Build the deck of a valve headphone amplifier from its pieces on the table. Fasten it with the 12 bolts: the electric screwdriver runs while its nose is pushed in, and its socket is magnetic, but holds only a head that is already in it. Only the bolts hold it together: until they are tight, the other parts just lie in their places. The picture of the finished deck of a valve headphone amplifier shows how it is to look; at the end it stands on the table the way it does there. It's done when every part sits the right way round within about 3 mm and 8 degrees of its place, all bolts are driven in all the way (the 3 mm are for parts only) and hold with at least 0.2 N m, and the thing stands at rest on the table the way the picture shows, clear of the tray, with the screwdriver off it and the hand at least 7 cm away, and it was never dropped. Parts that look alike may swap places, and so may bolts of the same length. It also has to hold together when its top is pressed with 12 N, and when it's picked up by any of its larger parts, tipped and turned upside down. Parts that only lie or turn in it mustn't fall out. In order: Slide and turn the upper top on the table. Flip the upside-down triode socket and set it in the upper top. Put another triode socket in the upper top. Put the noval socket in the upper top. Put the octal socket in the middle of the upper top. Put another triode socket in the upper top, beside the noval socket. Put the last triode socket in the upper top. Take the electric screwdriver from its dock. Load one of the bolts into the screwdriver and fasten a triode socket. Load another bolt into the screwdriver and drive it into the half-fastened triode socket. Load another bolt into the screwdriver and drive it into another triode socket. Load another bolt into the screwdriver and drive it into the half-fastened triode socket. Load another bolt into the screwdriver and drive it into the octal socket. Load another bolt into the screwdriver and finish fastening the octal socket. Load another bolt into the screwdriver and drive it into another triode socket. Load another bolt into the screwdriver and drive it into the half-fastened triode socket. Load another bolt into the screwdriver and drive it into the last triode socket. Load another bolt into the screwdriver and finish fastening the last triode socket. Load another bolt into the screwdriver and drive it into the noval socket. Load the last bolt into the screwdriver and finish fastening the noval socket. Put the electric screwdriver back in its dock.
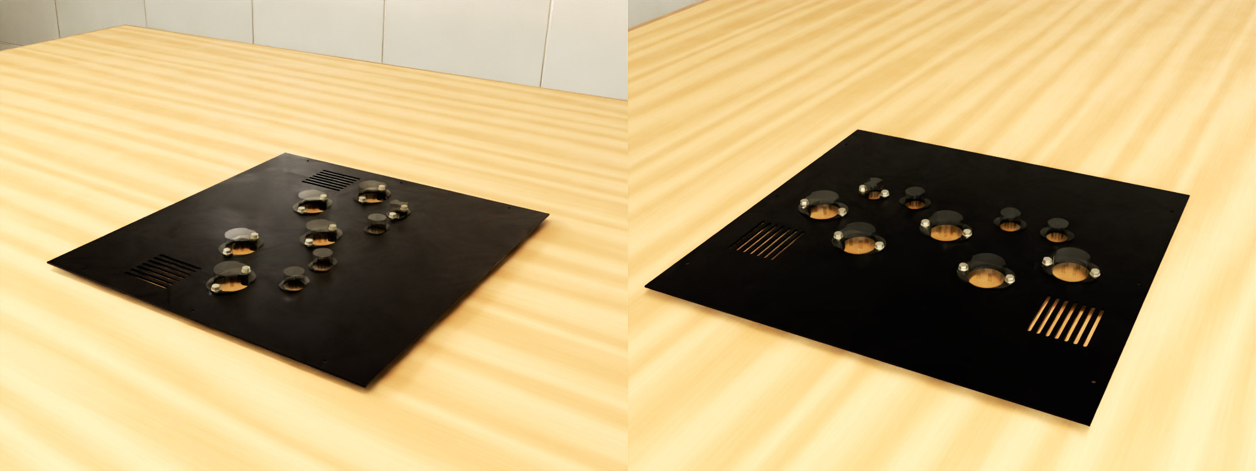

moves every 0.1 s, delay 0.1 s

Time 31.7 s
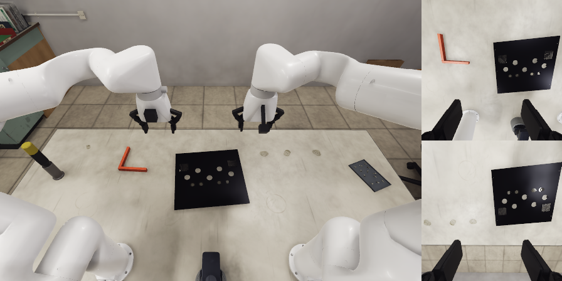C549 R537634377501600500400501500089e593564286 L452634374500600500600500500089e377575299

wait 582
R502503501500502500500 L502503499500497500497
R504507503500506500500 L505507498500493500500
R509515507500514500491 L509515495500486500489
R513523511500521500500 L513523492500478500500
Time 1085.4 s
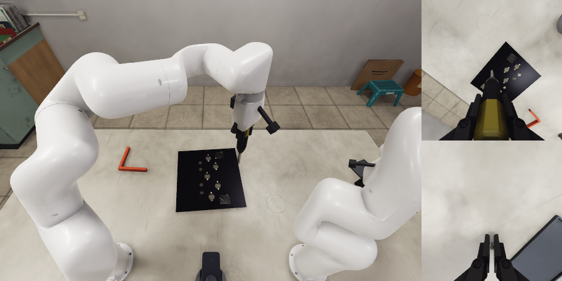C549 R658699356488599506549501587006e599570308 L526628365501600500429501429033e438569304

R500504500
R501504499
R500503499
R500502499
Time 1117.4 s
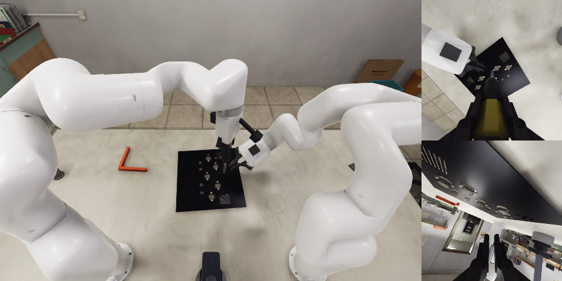C549 R519681368420550466556539427008e577571317 L510637359502600501449502414033e426564292

R463513496527484501500 L466517488
R464510497527484501500 L465516488
R466510496526485500500 L467516488
R474513498521489500500 L476516488
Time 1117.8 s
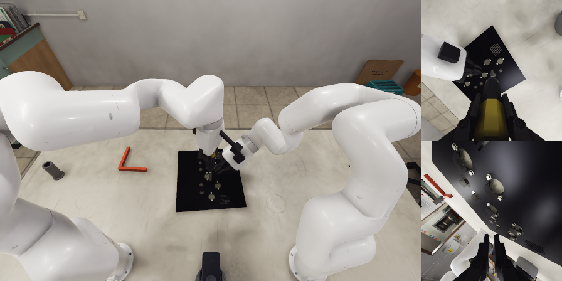C549 R504687366427561469568562461008e572572317 L496644354502600501449502414033e418563282

R482515498515492500500 L483515492
R492515500507496500500 L492513496
R497509501503499500500 L497510499
R499506500 L500507500
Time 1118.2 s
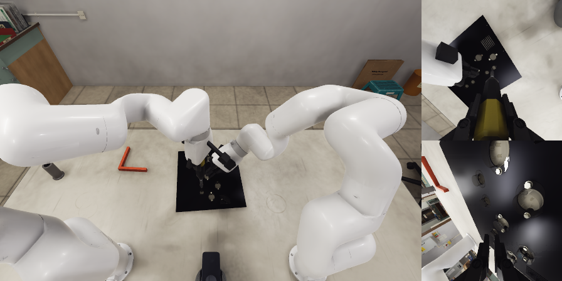C549 R496692366430567474571569485008e568573318 L488651351501600501449501414033e414563277

R500505500 L500507501
R500504500 L500506501
R500504500 L501504501
R500505500 L501502501
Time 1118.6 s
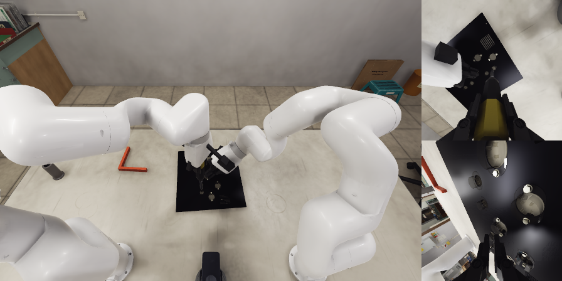C549 R496694366430567475571569485008e568574319 L488655351501600501448501414033e415563278

R499507500
R499508500
R499508499
R499507499
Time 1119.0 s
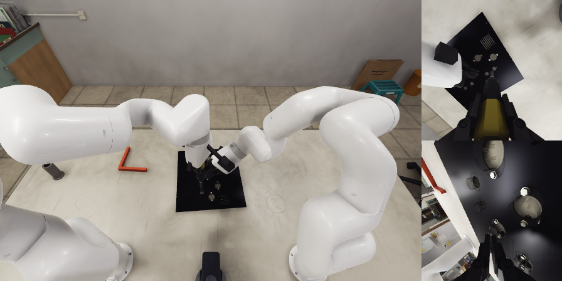C549 R496695366430567475571569485006e567574320 L488655351501600501448501414033e415563278

hold
hold
hold
hold
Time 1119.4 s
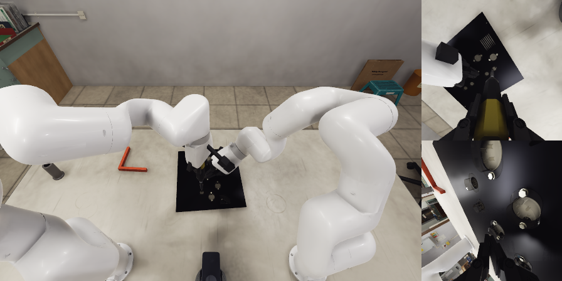C549 R496696366430567475571569485007e567575321 L488655351501600501448501414033e415563278

hold
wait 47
L500500500
L500502500
L500504500
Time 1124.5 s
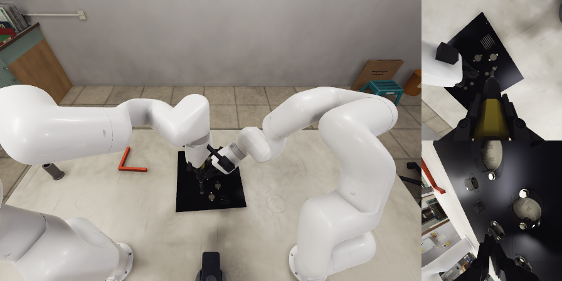C549 R496696366430567475571569485007e567575321 L488655351501600501448501414033e415563278

L499503500
hold
hold
hold
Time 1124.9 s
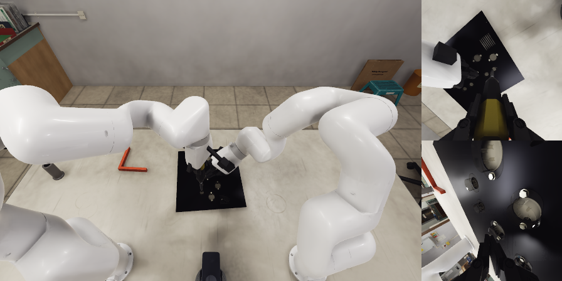C549 R496696366430567475571569485007e567575321 L488657351501600501448501414033e416563279

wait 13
L500500500
L500502500
hold
L500501500
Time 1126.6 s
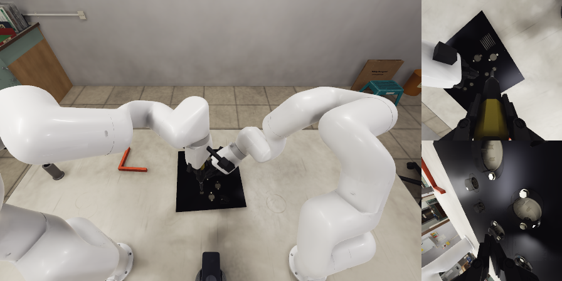C549 R496696366430567475571569485007e567575321 L488657351501600501448501414033e416563279

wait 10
L500501500
L500502500
L500504500
L500505499
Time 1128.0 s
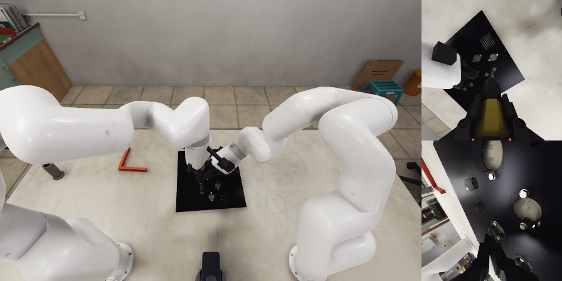C549 R496696366430567475571569485007e567575321 L488658351501600500448501414033e416563279

L500505499
hold
L499505500
hold
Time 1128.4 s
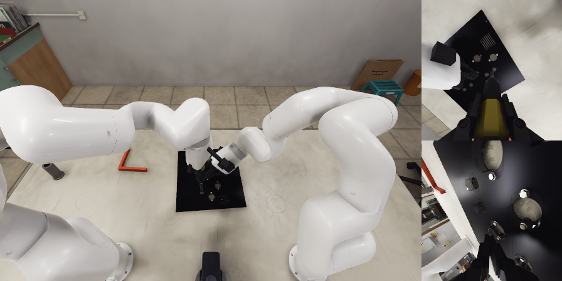C549 R496696366430567475571569485007e567575321 L488658351501600501448501414033e416563279

L499505500
L500505499
hold
L500505499
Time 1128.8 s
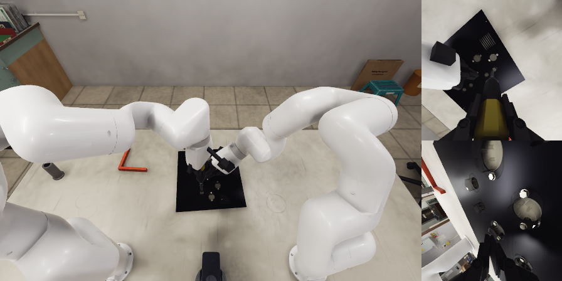C549 R496696366430567475571569485007e567575321 L488659351501600500449501414033e416563280

hold
L499505500
hold
L499505499
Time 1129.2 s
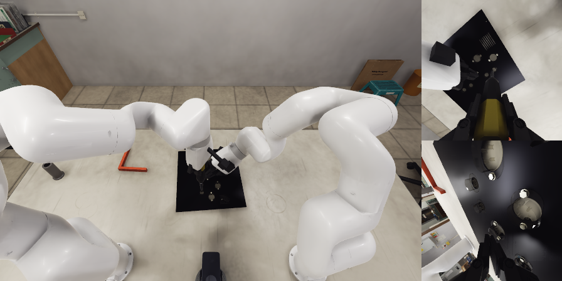C549 R496696366430567475571569485007e567575321 L488659351501600500448501414033e416563280

hold
L500506499
hold
hold
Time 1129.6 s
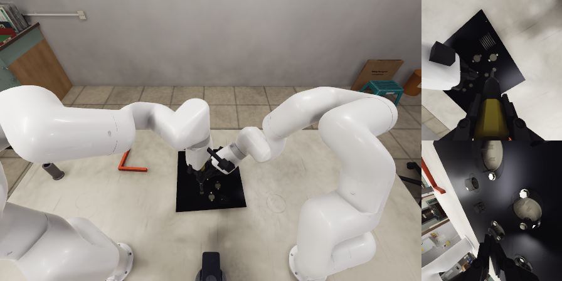C549 R496696366430567475571569485007e567575321 L488659351501600500449501414033e416563280

L499505499
hold
hold
hold
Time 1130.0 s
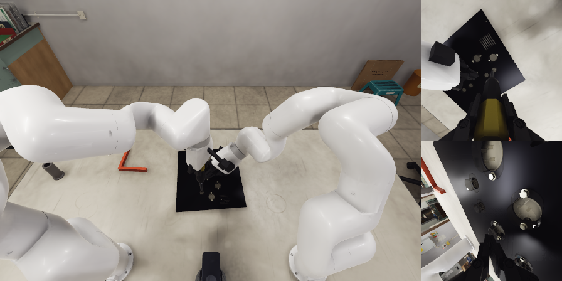C549 R496696366430567475571569485007e567575321 L488659351501600500448501414033e417563280

hold
hold
L499506499
hold
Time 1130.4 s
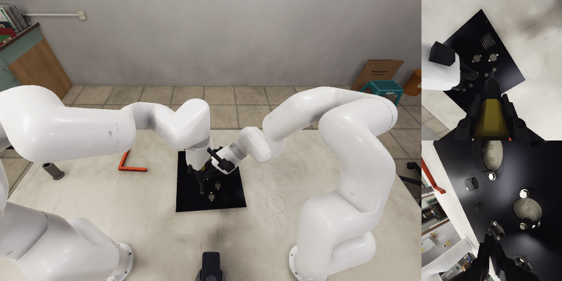C549 R496696366430567475571569485007e567575321 L488659351501600500449501414033e417563280

hold
hold
hold
hold
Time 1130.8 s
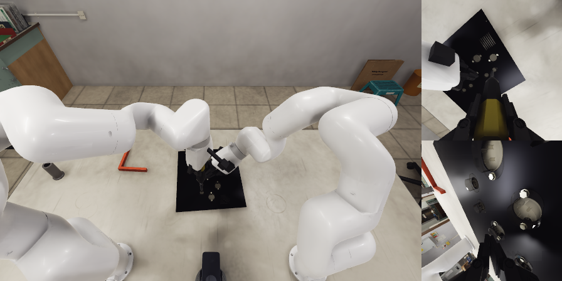C549 R496696366430567475571569485007e567575321 L488659351501600500449501414033e417563280

hold
hold
hold
L500506500
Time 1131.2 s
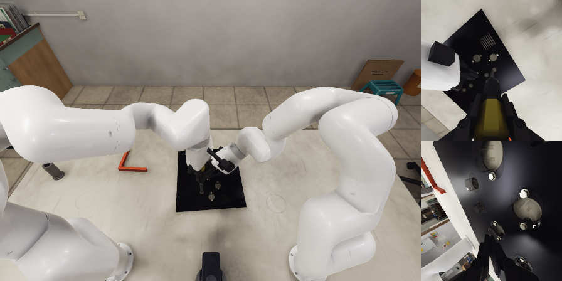C549 R496696366430567475571569485007e567575321 L488660351501600500449501414033e416563280

hold
hold
L499505499
hold
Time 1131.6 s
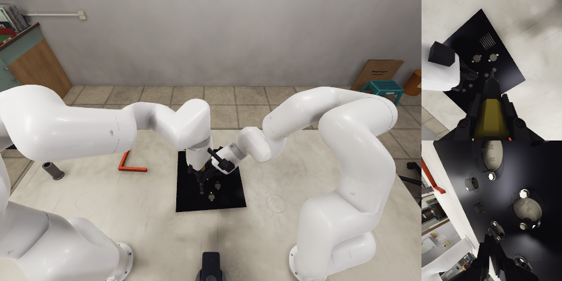C549 R496696366430567475571569485007e567575321 L488660351501600500449500414033e417563280

hold
hold
hold
hold
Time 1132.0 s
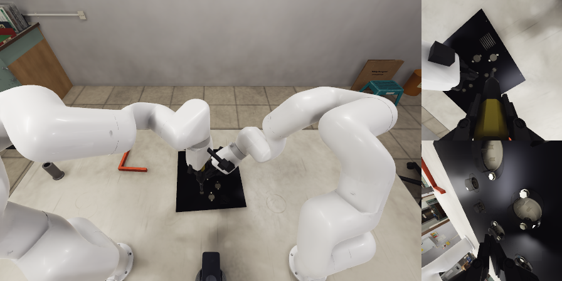C549 R496696366430567475571569485007e567575321 L488660351501600500449501414033e417563280

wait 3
Le509501490
hold
L499502498
L498498498
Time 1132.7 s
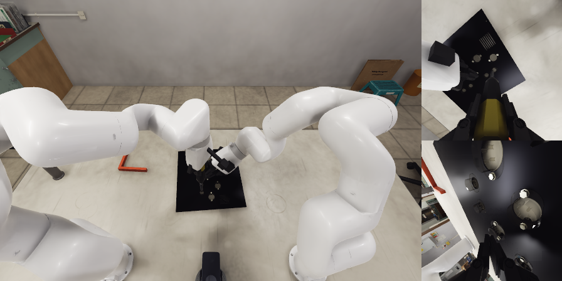C549 R496696366430567475571569485007e567575321 L488660352501600500448501414033e419563278

L498496499
L499495499
L500495500
hold
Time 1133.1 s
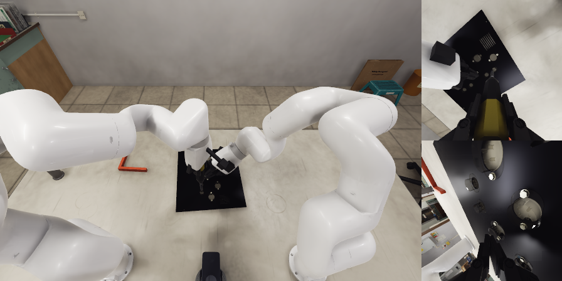C549 R496696366430567475571569485007e567575321 L488659351502600501449502414033e418563276

hold
L500498500
hold
hold
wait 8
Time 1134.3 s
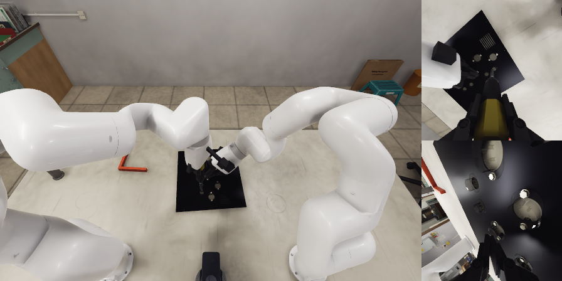C549 R496696366430567475571569485007e567575321 L488658351501600501448501414033e418563276

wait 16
R500503498 L500497500
R500497498 L501492500
R501491499 L502487500
R506485501497503499500 L506485502
R515483505493509498500 L510486504500501500500
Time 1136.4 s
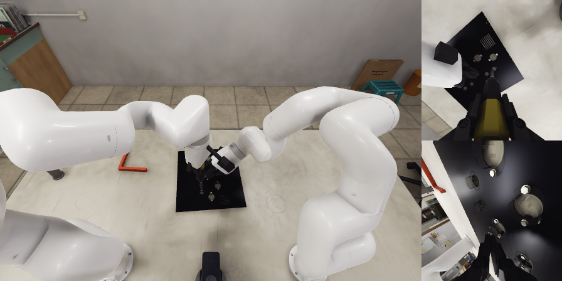C549 R496694366430567475571569485006e568574319 L488655351501600501448501414033e418563275

R528484507487516496500 L516486506500502500500
R539486508483521495500 L520486507500503500500
R549489511481525494500 L523485508500504500500
R553494510481526494500 L522486507500504500500
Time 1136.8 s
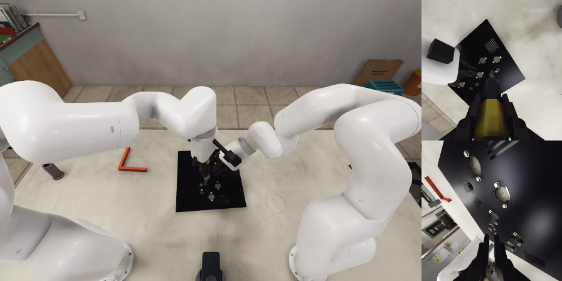C549 R506688368429567479569561460008e572570313 L494650353501600501446501416033e420563279

R555495509481527494500 L520487506500504500500
R555495508481527494500 L518488506500504500500
R553497506482526495500 L515489506500504500500
R556499507482527494500 L515488506500504499500
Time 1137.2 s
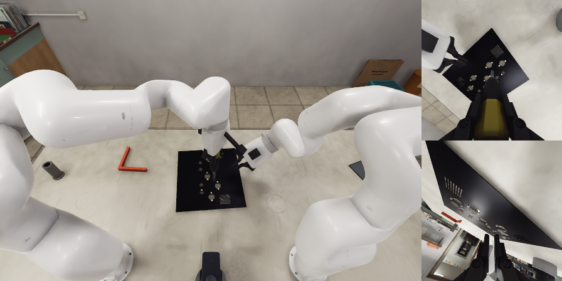C549 R527685372428568488551540424008e577567307 L502645356501600500442501419033e423563286

R555500506483526495500 L515488505500504499500
R556501508484526494500 L515490506500504500500
R558503509484526494500 L516490507500504500500
R557502511485525494500 L517489507500504500500
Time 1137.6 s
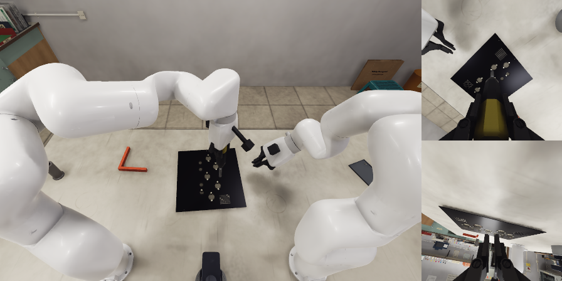C549 R550685375431572498519516403008e581565303 L508641358502600500437501422033e426564291

R558501510486525495500 L518488507500504500500
R557501508486525495500 L518488507500504500500
R558502507486526494500 L520486507501504500500
R556502508487526494500 L521485507501504500500
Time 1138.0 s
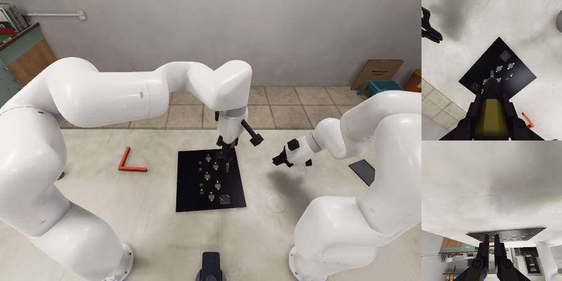C549 R574686378437578506484495401008e585566302 L515637361501600500433501426033e429565297

R555503506487526494500 L522485507500503500500
R557503507487527494500 L519486508500502500500
R557502506487526494500 L513490506
R559502505487528494500 L508493504500501500500
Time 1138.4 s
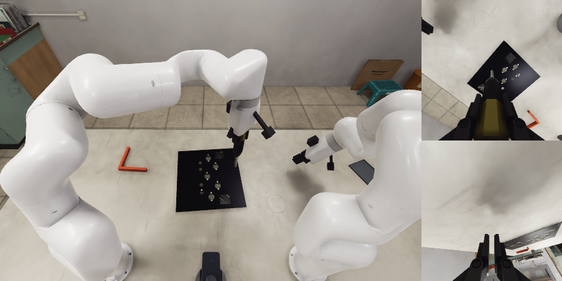C549 R596687381447584513448481417008e588566304 L524631364501600500430501429033e434568305

R558500504487528494500
R558500504487529493509
R558499505487529493500
R559500505487530493500 L500499500
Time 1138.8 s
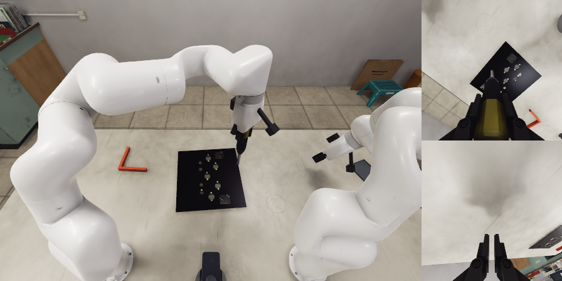C549 R620687383461591515419474448008e591568308 L526630365501600500429501430033e436569306

R558498506487530494500
R557497505488529494500
R559497504488530493500
R559497502488531492500
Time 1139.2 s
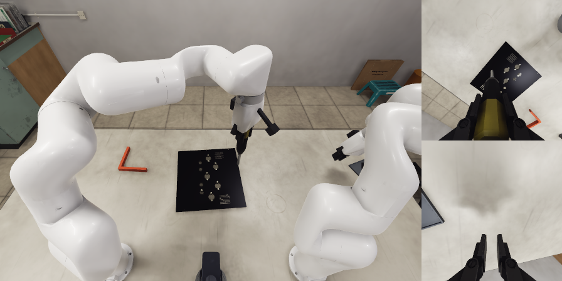C549 R644687385475596512403476491017e594572316 L526630365501600500429501429033e436569306

R557497501488531492500e506520529
R558497501488531492500
R555500503489529493500
R549503504491526494500
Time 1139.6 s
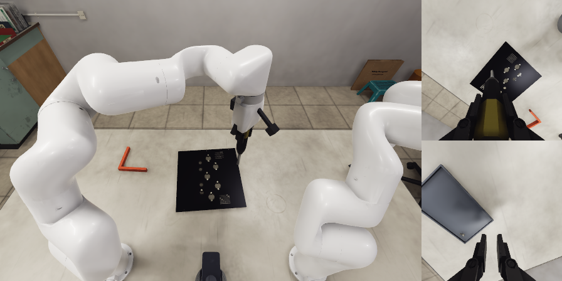C549 R668685386489599503408488537017e597580328 L526630365501600500429501429033e436569306

R535508502493519495500
R521510501496512497500
R509508500498506498500
R504502499
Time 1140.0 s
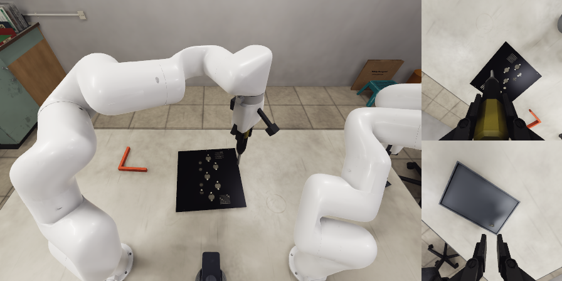C549 R684688387495600494422499562017e602590336 L526630365501600500429501429033e436569306

hold
hold
hold
hold
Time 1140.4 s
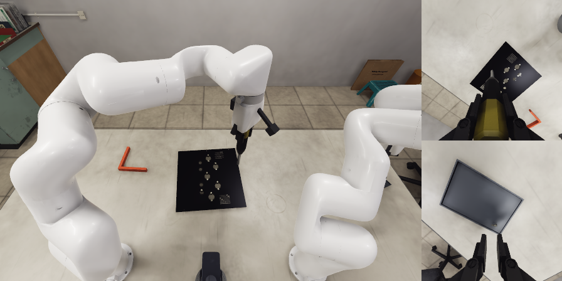C549 R685689387496600494423501564017e602591337 L526630365501600500429501429033e436569306

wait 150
R499501499
R495507497500503500500
R491514495500506500500
R489519494500507500500
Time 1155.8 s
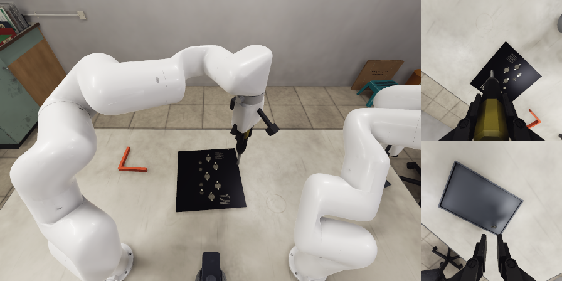C549 R683690386496600494425500566017e602591337 L526630365501600500429501429033e436569306

R491518495500505500500
R494516497500503500500
R497513500
R499508501
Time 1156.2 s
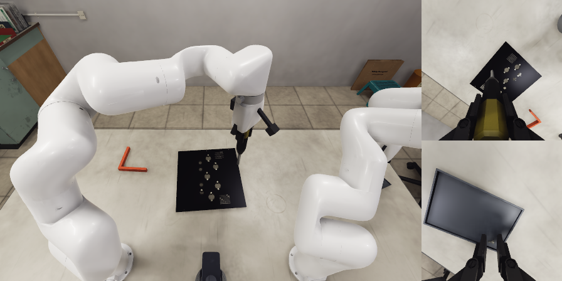C549 R680697385495600495429500570017e600591338 L526630365501600500429501429033e436569306

R500505500
R500503500
R500504499
R500503499
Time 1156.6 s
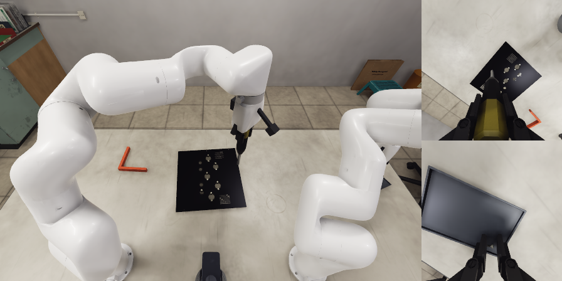C549 R680699385495600495429500570017e601592338 L526630365501600500429501429033e436569306

R499504499
hold
hold
hold
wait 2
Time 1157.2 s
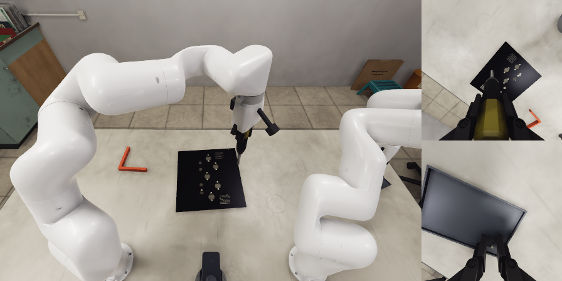C549 R680700385495600495429500570017e601592338 L526630365501600500429501429033e436569306

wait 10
R499502499
R499500499
R499498499
R499497499
R500497500
hold
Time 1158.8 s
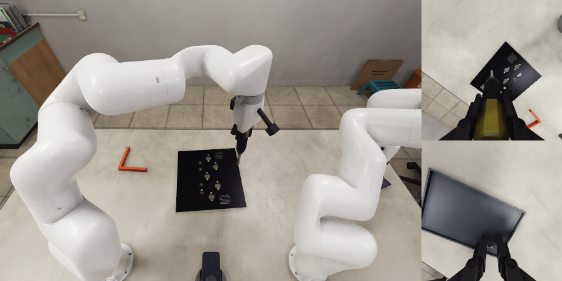C549 R679699384495600495429500570017e600592338 L526630365501600500429501429033e436569306

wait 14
R501501500
R502503499
R502503499
hold
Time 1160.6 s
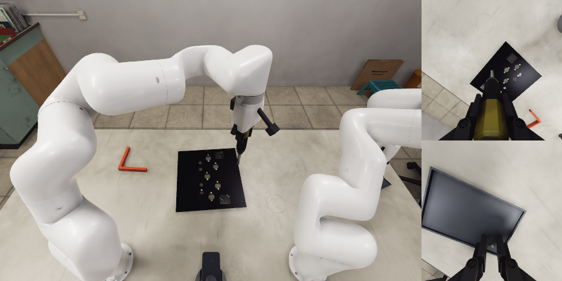C549 R680699384495600495429500570017e601592338 L526630365501600500429501429033e436569306

hold
hold
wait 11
R500500500500500500503
hold
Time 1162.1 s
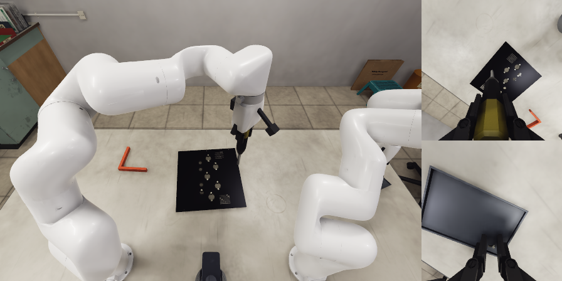C549 R680699384495600495429500570017e601592338 L526630365501600500429501429033e436569306

hold
R500500500500500500494
hold
hold
